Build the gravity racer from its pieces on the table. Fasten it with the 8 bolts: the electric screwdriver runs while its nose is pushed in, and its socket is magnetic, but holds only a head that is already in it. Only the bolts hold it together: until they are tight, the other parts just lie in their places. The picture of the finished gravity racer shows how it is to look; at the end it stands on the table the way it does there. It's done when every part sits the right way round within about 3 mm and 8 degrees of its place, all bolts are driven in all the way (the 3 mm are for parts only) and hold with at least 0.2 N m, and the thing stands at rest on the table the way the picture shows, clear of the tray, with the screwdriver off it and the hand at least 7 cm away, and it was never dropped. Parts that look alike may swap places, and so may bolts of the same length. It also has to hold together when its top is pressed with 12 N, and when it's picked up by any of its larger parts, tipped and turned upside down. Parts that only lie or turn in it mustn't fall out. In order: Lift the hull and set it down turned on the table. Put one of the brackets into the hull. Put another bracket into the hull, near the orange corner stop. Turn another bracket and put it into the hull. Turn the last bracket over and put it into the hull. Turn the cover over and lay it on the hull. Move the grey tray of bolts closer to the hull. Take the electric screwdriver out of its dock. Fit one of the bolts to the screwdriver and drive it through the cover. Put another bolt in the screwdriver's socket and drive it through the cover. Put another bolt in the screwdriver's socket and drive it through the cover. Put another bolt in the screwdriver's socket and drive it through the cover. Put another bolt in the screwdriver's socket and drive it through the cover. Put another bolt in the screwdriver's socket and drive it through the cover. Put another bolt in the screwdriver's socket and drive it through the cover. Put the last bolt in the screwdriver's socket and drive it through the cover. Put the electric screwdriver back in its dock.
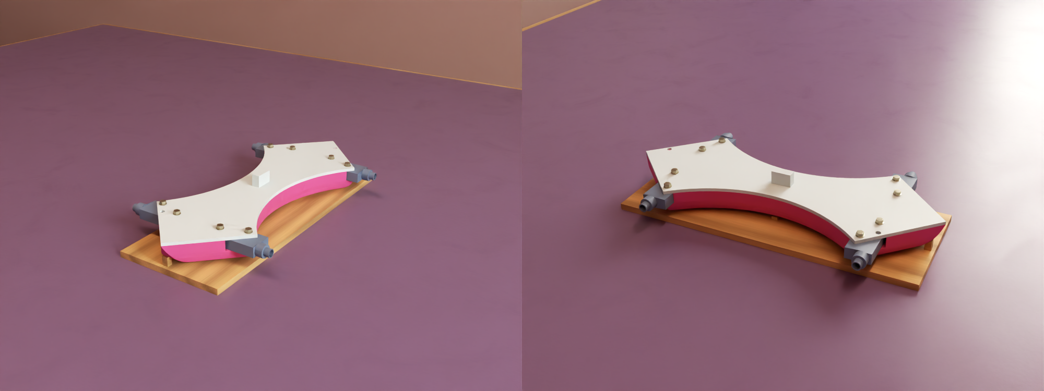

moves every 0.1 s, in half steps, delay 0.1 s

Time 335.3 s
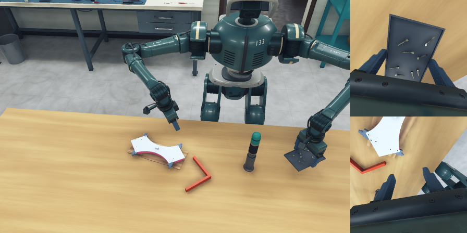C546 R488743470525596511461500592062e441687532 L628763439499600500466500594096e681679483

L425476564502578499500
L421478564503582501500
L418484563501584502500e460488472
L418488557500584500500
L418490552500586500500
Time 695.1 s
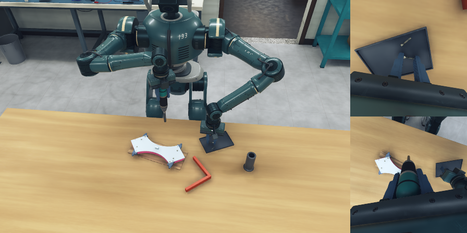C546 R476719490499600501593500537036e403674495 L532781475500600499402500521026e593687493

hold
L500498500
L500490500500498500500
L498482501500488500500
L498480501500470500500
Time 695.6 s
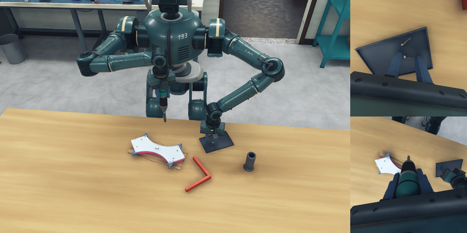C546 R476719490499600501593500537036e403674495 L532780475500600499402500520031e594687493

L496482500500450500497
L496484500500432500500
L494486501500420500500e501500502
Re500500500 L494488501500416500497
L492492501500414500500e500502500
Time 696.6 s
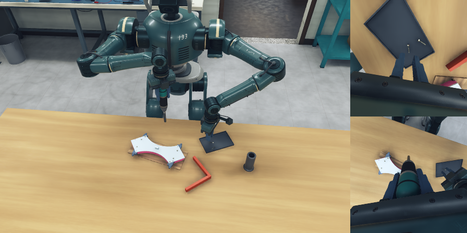C546 R476719490499600501593500537036e403675495 L529772474501600499456500410019e595687495

L498498501500470500500
L499500498500488500497
L500500500
hold
hold
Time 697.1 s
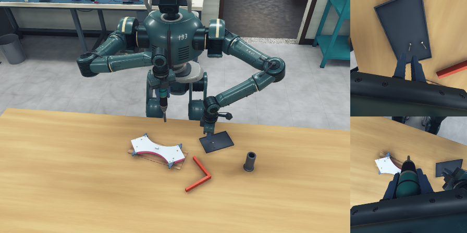C546 R476719490499600501593500537036e403675495 L528772474501600500479500402013e595688495

hold
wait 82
L502508499
L506518499
L508528499
L510532498
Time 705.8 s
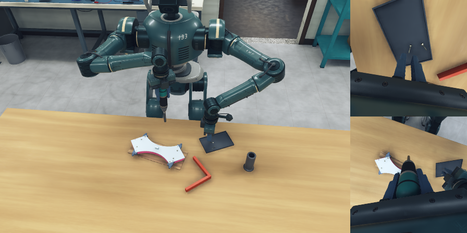C546 R476719490499600501593500537036e403675495 L529774474501600500479500402013e595689495

L506528499500502500500
L502522499
L498516501
L500512500
hold
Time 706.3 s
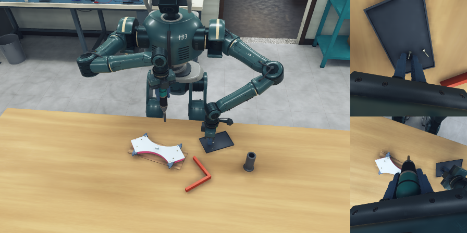C546 R476719490499600501593500537036e403675495 L530781474501600500478500402013e595692495

L500502500
L500502500500500500496
hold
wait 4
L501502502500500500503
L501502502500500500503
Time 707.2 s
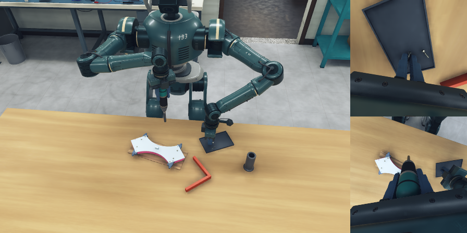C546 R476719490499600501593500537036e403675495 L530781474501600500478500402008e594693495

L501502502502500499503
L501502502502500499496
hold
hold
L500502504500500500495
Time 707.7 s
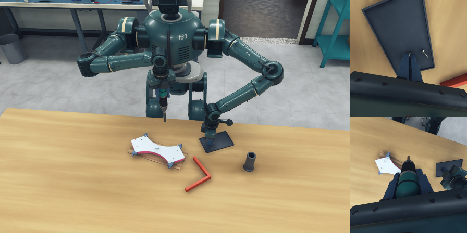C546 R476719490499600501593500537036e403675495 L530781474501600500478500402003e594693495

hold
hold
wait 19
L500500500
L500494500
L499482498501502502500
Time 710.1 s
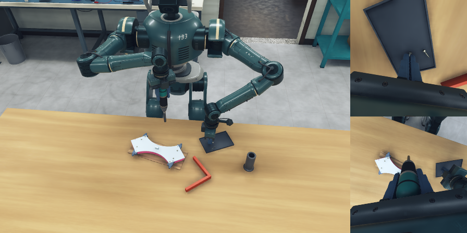C546 R476719490499600501593500537036e403675495 L530781474501600500478501402002e594693495

L491468493499516509500
L478462490500532515500
L463464485498550525500e509482505
L451468482494568533500
L445472482490576537500
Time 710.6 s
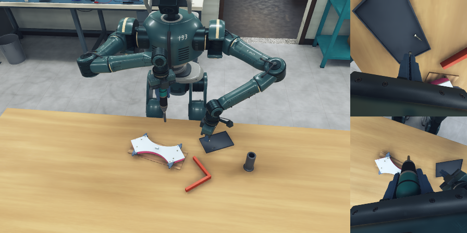C546 R476720490499600501593500537036e403675495 L524773472487599501451494413002e597689496

L444476485484578539500
L445482489479576542500
L445482493473574544500
L449484498468572542500e504520509
L451486503462570542500
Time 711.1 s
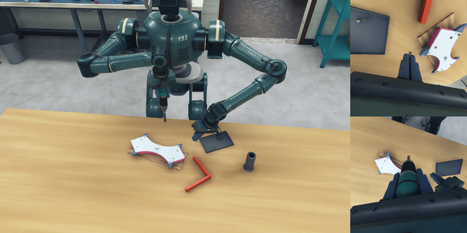C546 R476719490499600501593500537036e403675495 L509766469452587506416456469002e598693498

L449488509456566545500
L452492514452562546500
L453492518448558546500
L453494522443554546500
L453496527439550545500
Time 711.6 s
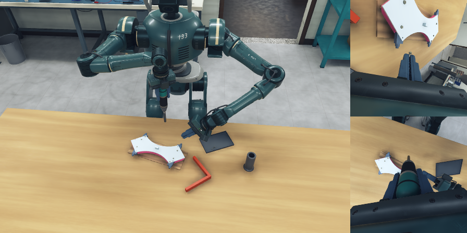C546 R476719490499600501593500537036e403674495 L496764473424564510445427541002e599703502

L456498530437544546500
L457500536433540548500
L458504540432534549500
L460506543429528548500
L463506546429522548500
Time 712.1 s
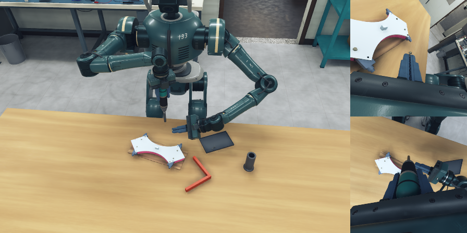C546 R476719490500600501593500537036e403674495 L485765482406531513498457590002e597723511

L466504543440516538500
L469502535454510530500
L478498520473506518500
L487498510488502507500
hold
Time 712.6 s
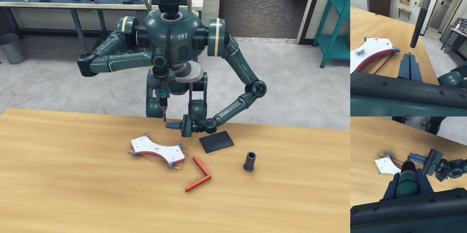C546 R476719490499600501593500537036e403674495 L477765490401509515514499599002e590739524

L498498501
hold
hold
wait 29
R501502502
R501508502
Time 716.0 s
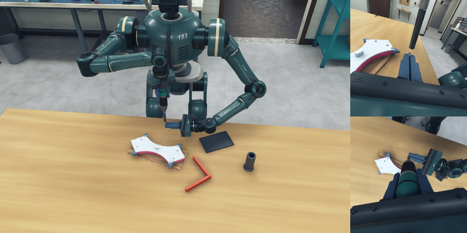C546 R476719490499600501593500537036e403674495 L476765490401509515515500599002e589740524

R500510500
R500510500
R498510501
R499508503
R499510503
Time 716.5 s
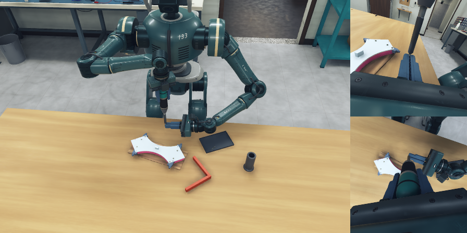C546 R476722490500600501593500537036e402676495 L476766491402509514515500599002e589740524

R501514502
R500512500
R498508501
hold
hold
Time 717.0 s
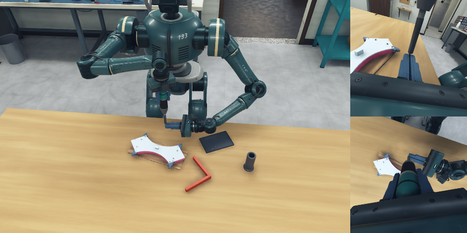C546 R476724490500600501593500537036e402677495 L476766491402510515515500599002e589739524

hold
hold
R500502500
R501498502
R501492502502500499490
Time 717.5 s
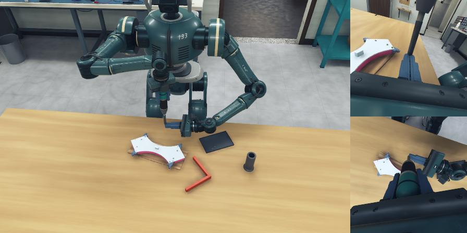C546 R475724490499600501593501537035e402677495 L476765490402510515515500599000e589739524

R501490502501500497490
R503494501501500497490
R500498500500500500490 L500502500500500500500
hold
hold
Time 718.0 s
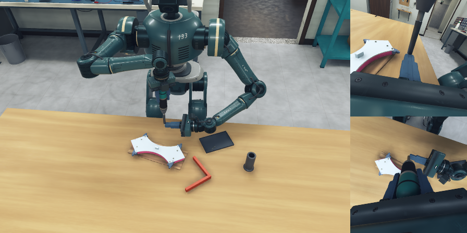C546 R475723490498600500593502537036e403676495 L476765490401509515515500599000e589739524

R500498500
L501500502
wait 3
R500496500
R500492500
hold
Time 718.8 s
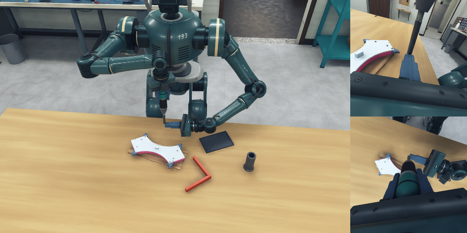C546 R475723490498600500593501537036e402676495 L476765491402509515515500599000e589739524

hold
hold
hold
R501498502
hold
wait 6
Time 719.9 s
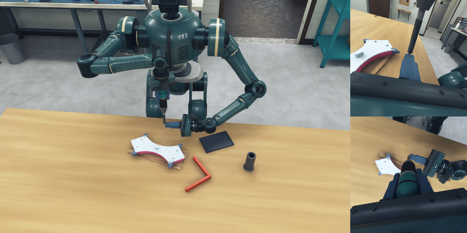C546 R475722490498600500593501537036e402676495 L476765491402509515515500599000e589739524

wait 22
L500500500500500500514
L500500500500500500508
hold
hold
L500500500500500500504
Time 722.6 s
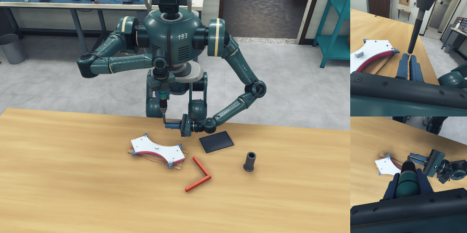C546 R475722490498600500593501537036e402676495 L476765490402509515515500599006e589739524

hold
hold
hold
L503500501
L509500501
R503498497 L514498498
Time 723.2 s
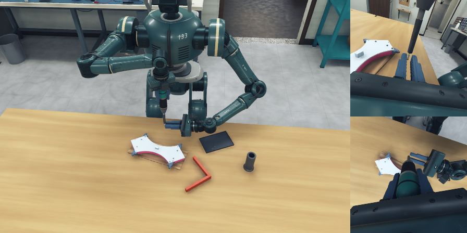C546 R475722490498600500593501537036e402676495 L477765491402509515515500599010e589739524

R507498486 L516498497
R517500469 L517498495499502498503
R529502446 L519494490498504496500
R539504429501500497500 L529488481495508493494
R544506420 L546480470493512488500
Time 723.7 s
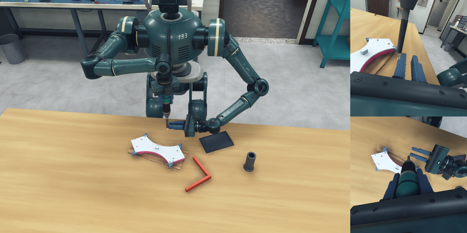C546 R480723481498600501593501537036e407676493 L482764489402511517517501599013e592737524

R544508420 L560474457491518484493
R537510434497500499500 L565472448490524481500
R525512452 L563476443486528478505
R513516475 L557482439485532476500
R505518491 L544492436486534473506
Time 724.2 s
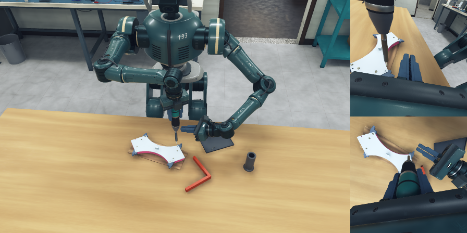C546 R489727464500600501593500537036e420678490 L498757475411530534538506592004e595726513

R501514497 L523504432486538471500
R500506500 L503518429484542472503
R500500500 L480530432484544472500
R500498500 L464540441487540475500
L457546455491532480500
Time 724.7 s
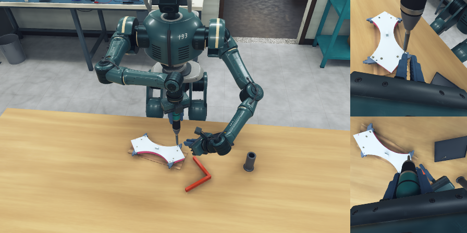C546 R490730464500600501593500537036e421680490 L500761456439556557570504571008e575719491

L461548471494524485500
L477546486494514492500
L488538497496506495500
L495528498
L497518499
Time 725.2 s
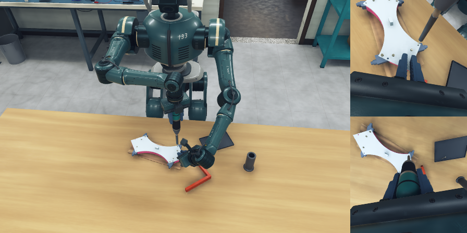C546 R490730463500600501593500537036e421680490 L494771450454563563581500559008e549716482

L498510501
L500508500
hold
hold
hold
hold
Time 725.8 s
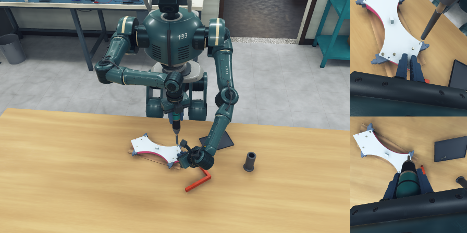C546 R490730464500600501593500537036e421680490 L494772450454563562581500559008e546716482

hold
hold
hold
hold
hold
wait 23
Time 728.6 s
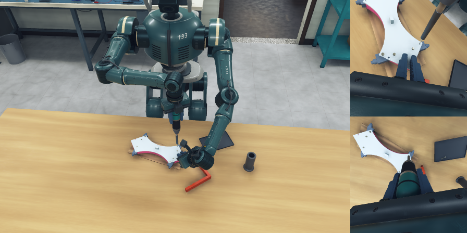C546 R490730464500600501593500537036e421680490 L494772450454563562581500559008e546716482

hold
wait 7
R502500499
hold
hold
R500500500
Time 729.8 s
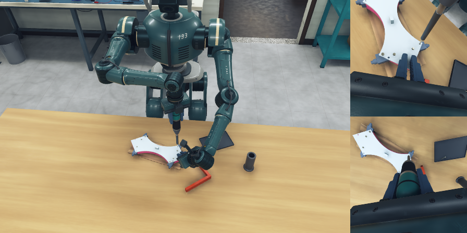C546 R490730464500600501593500537036e421680490 L494772450454563562581500559008e546716482

R500502500
R500502500
R500502500
R500502500
R500502500
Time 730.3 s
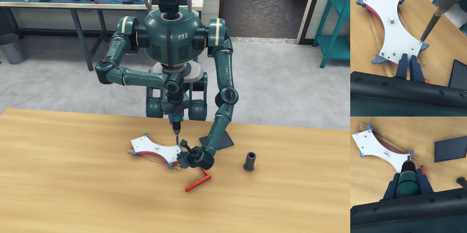C546 R490731464500600500593500537036e421680490 L494772450454563562581500559008e546716482

R500504500
R500506500
R499506498
R499506498
R500504500
